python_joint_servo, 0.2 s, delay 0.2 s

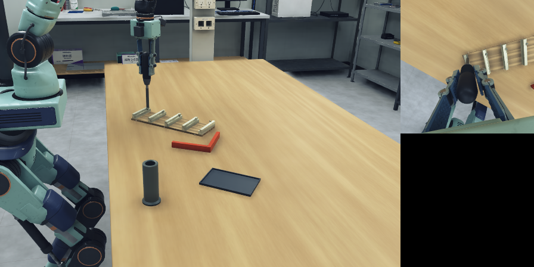R joints 14 24 54 113 -24 55 3, 395 216 944, -1 0 -100, 75 -67 -1, 32. Torso joints 305. Base. Camera 250 -1295 1330, 21 89 -40, 97 -22 2
arm.servo_j([0.249, 0.421, 0.945, 1.971, -0.412, 0.957, 0.055])
arm.gripper.move(0.032)
torso.move(0.305)
base.move(0.000, 0.000, 0.000)

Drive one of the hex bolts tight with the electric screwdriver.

arm.servo_j([0.249, 0.418, 0.943, 1.982, -0.416, 0.943, 0.059])
arm.gripper.move(0.000)
